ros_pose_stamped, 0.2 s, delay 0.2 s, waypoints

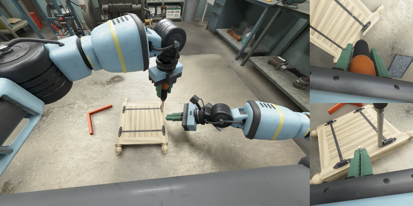R 457 -94 826, 30 83 -46, 94 -34 0, 2. L 514 -71 939, 0 0 -100, 42 -91 0, 37. Base. Head -5 52. Camera 199 -6 1271, 62 -5 -79, -9 -100 0
right_pose: {position: {x: 0.4569, y: -0.0937, z: 0.8259}, orientation: {x: -0.700, y: -0.491, z: -0.425, w: 0.297}}
right_gripper: {position: 0.0016}
left_pose: {position: {x: 0.5136, y: -0.0712, z: 0.9386}, orientation: {x: 0.976, y: 0.217, z: -0.001, w: 0.000}}
left_gripper: {position: 0.0375}
base: {forward: 0.0000, left: 0.0000, turn_left: 0.000}
head: {pan: -0.087, tilt: 0.906}

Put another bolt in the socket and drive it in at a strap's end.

right_pose: {position: {x: 0.4656, y: -0.0710, z: 0.8084}, orientation: {x: -0.706, y: -0.491, z: -0.415, w: 0.296}}
right_gripper: {position: 0.0001}
left_pose: {position: {x: 0.5140, y: -0.0709, z: 0.9295}, orientation: {x: 0.976, y: 0.218, z: 0.000, w: 0.001}}
left_gripper: {position: 0.0000}
base: {forward: 0.0001, left: -0.0003, turn_left: 0.000}
head: {pan: -0.084, tilt: 0.909}
